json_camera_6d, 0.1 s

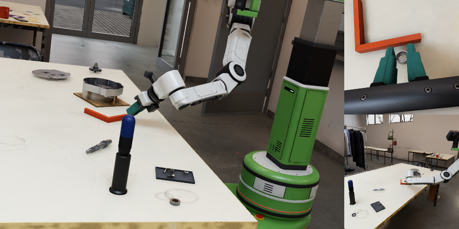R -150 -13 1830, -67 46 59, 61 -11 78, 21. Base. Camera 553, 17 -95 -27
{"arm": {"position": [-0.150, -0.013, 1.830], "rotation": [-0.421, -0.884, 0.205, 0.612, -0.110, 0.783], "gripper": 0.021}, "base": [0.000, 0.000, 0.000]}

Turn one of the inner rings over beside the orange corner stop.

{"arm": {"position": [-0.148, -0.002, 1.830], "rotation": [-0.323, -0.940, 0.115, 0.612, -0.114, 0.782], "gripper": 0.018}, "base": [0.000, 0.000, 0.000]}
